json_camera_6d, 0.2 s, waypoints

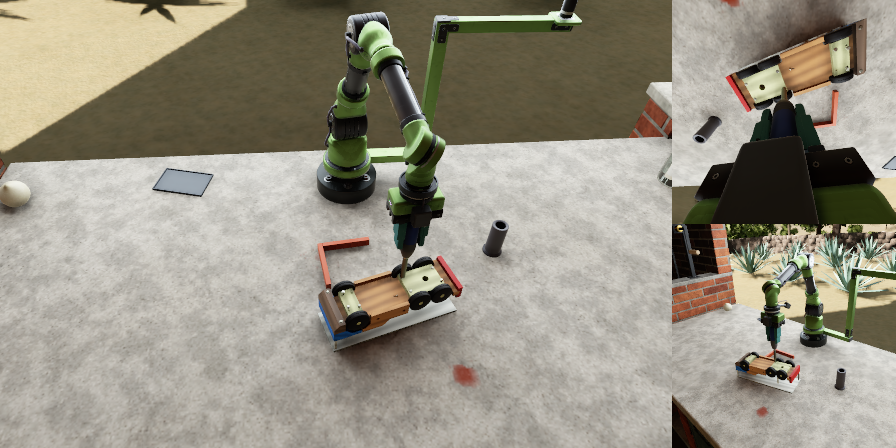R 145 30 961, 0 71 71, -98 13 -14, 33. Camera 1685, 1 -70 -71
{"arm": {"position": [0.145, 0.030, 0.961], "rotation": [0.193, 0.696, -0.691, -0.981, 0.134, -0.139], "gripper": 0.033}}

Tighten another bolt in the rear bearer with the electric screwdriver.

{"arm": {"position": [0.145, 0.035, 0.966], "rotation": [0.194, 0.694, -0.693, -0.981, 0.134, -0.139], "gripper": 0.023}}
